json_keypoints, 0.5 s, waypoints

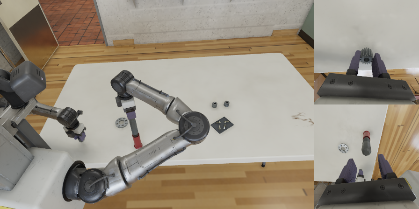R 383 -252 296, 0 0 -100, -90 -44 0, 56. L 353 76 68, 0 0 -100, -7 -100 0, 32. Base. Camera -167 -517 940, 68 17 -72, 18 -98 -6
{"right": {"points": [382.6, -251.2, 415.8, 417.0, -235.1, 295.8, 348.7, -268.4, 295.8]}, "left": {"points": [353.4, 76.5, 188.2, 351.6, 50.3, 68.3, 355.3, 101.7, 68.1]}, "base": [0.0, 0.0, 0.000]}

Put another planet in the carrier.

{"right": {"points": [382.7, -250.6, 415.7, 417.1, -234.5, 295.7, 348.8, -267.8, 295.7]}, "left": {"points": [419.9, 218.2, 322.2, 418.3, 197.7, 202.3, 421.3, 238.1, 202.2]}}
